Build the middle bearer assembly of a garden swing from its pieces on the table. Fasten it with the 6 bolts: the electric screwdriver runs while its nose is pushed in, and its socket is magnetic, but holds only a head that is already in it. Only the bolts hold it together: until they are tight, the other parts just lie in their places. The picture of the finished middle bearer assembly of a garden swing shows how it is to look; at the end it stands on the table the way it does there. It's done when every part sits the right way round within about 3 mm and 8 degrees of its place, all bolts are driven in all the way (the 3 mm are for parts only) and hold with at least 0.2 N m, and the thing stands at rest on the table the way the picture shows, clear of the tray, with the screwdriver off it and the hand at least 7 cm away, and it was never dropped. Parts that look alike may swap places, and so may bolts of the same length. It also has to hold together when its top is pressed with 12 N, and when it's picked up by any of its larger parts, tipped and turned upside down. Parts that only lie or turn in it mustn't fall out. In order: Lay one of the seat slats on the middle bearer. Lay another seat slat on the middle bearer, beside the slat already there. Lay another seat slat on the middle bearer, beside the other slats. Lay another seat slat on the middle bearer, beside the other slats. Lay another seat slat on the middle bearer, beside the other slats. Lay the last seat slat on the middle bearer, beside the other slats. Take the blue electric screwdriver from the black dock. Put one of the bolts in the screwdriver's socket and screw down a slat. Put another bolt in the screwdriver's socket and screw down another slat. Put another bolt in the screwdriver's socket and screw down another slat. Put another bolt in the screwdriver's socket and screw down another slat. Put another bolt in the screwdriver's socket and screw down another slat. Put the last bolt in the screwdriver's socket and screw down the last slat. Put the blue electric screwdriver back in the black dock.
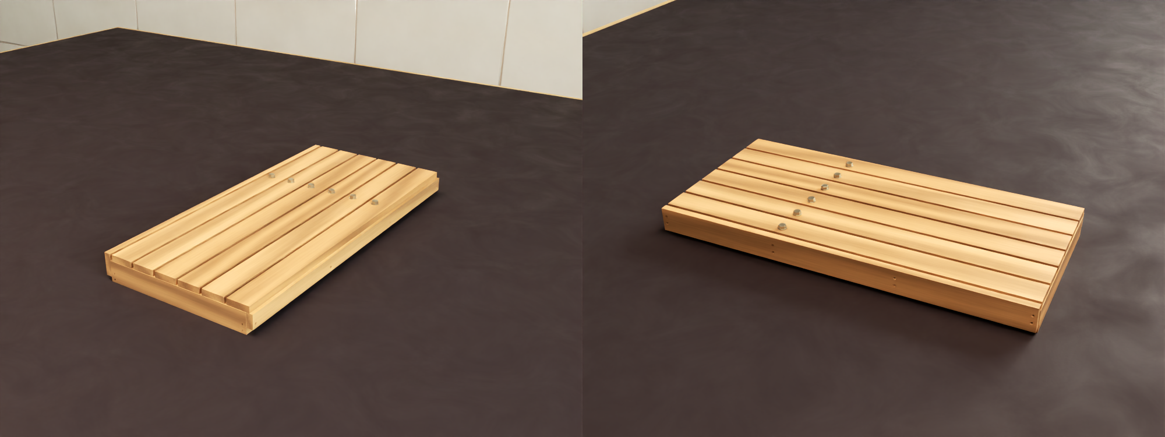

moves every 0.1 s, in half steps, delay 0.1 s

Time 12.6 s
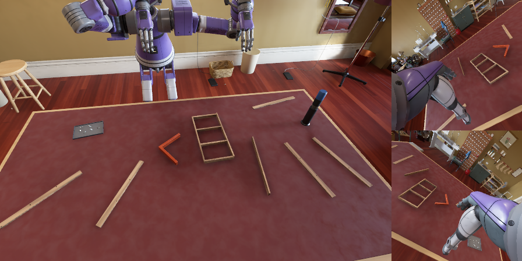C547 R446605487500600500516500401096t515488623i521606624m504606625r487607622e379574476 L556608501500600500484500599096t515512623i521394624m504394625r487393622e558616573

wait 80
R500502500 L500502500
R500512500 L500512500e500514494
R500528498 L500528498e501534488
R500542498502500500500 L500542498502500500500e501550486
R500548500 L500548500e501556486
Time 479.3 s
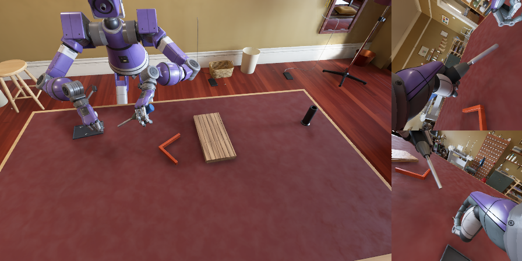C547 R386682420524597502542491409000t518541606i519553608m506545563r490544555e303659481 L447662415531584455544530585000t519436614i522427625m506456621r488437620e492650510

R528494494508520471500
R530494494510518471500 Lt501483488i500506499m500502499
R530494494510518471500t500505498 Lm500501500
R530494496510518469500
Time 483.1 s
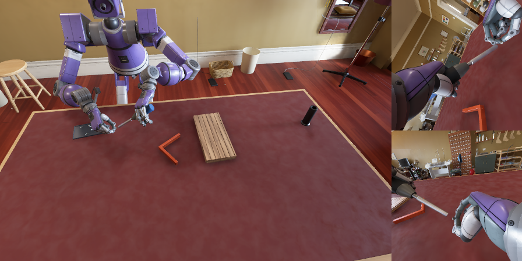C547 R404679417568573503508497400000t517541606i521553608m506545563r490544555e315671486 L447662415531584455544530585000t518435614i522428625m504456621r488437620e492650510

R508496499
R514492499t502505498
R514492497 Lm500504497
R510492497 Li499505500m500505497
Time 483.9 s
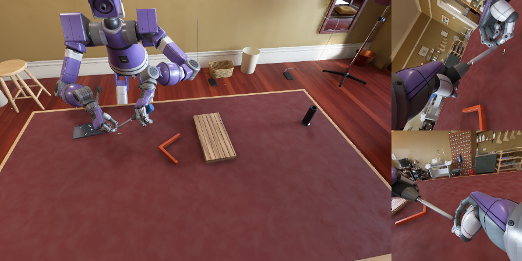C547 R407677416568573503508497400000t518541606i521551606m506545563r490544555e318671484 L447662415531584455544530585000t518435614i521427625m504456621r488437620e492650510

Lm500504498
hold
hold
Rt501504497i501497498m500500501r500499501 Lm500502499
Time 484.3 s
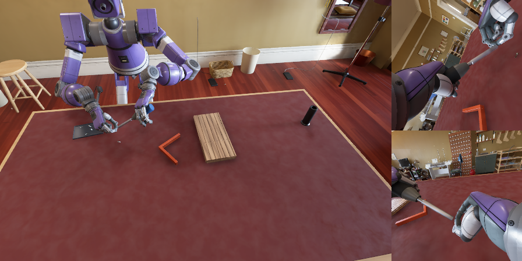C547 R407677416568573503508497400000t517542606i519552607m506545563r490544555e318671484 L447662415531584455544530585000t518435614i521427625m504456621r488437620e492650510

Rt501500499i500501500m500499505r500498504
Rt500495500i499505501m500499510r500498507
Rt500494501i499507501r500500507
Ri499505501m500500506r500499506
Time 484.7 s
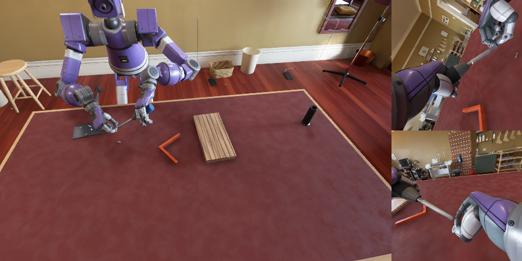C547 R407677416568573503508497400000t518540605i519554607m507543568r490542559e318671484 L447662415531584455544530585000t518435614i521427625m504456621r488437620e492650510

Rr500499504
R496502500
R490506501
R486508501
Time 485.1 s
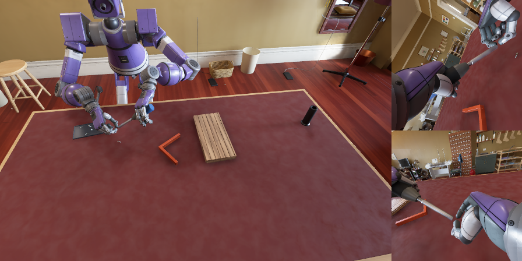C547 R407677416568573503508497400000t518536606i518559608m507543574r490541566e318671484 L447662415531584455544530585000t518435614i521427625m504456621r488437620e492650510

R486508501
R490506501
hold
hold
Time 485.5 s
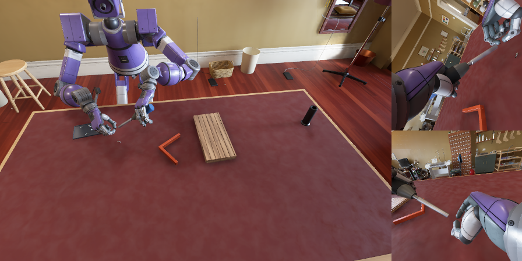C547 R404679416568573503508497400000t518536606i518559608m507543574r490541566e315671486 L447662415531584455544530585000t518435614i521427625m504456621r488437620e492650510

Li500507499
hold
Li500506499
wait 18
Lm501502499
hold
hold
Lt503485490m500503499
